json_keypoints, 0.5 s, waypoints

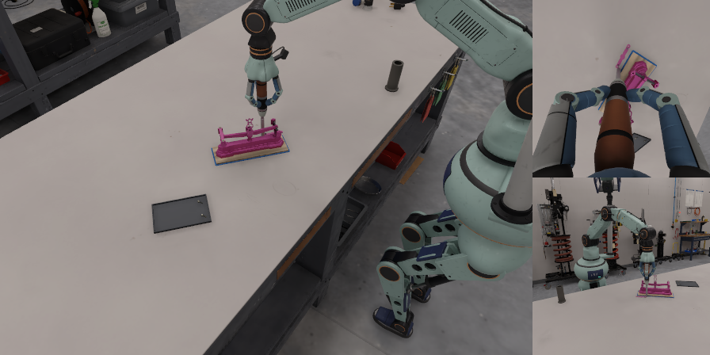R 578 190 143, -2 0 -100, -79 62 1, 22, tips 0 -26 146, 14 7 142, -14 7 142. Base. Camera -11 951 836, 42 -55 -73, -80 -60 -1
{"arm": {"points": [580.3, 189.7, 262.8, 594.7, 176.9, 142.5, 561.7, 202.9, 143.1], "thumb": [0.0, -25.6, 145.6], "index": [13.9, 7.5, 142.4], "middle": [-13.8, 7.3, 142.4]}, "base": [0.0, 0.0, 0.000]}

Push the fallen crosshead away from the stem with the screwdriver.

{"arm": {"points": [572.5, 179.8, 263.8, 580.8, 171.5, 143.6, 559.7, 188.1, 144.0], "thumb": [0.0, 4.5, 129.5], "index": [-3.2, -12.3, 127.3], "middle": [5.3, -13.4, 125.3]}, "base": [0.0, 0.1, 0.000]}
